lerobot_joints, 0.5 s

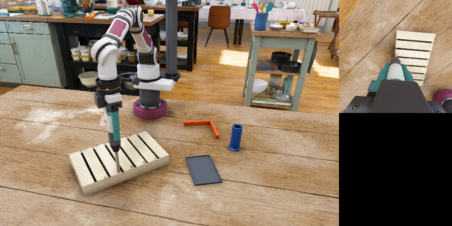R joints -6 43 63 -26 87 27, 505 47 954, 1 0 -100, -73 -69 0, 35. Camera 1113 360 1376, -86 -20 -47, -23 97 0
{"j1.pos": -5.5, "j2.pos": 43.2, "j3.pos": 63.3, "j4.pos": -25.9, "j5.pos": 86.6, "j6.pos": 26.9, "grip.pos": 43}

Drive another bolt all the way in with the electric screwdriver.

{"j1.pos": -5.6, "j2.pos": 43.4, "j3.pos": 64.0, "j4.pos": -25.5, "j5.pos": 85.5, "j6.pos": 27.3, "grip.pos": 1}
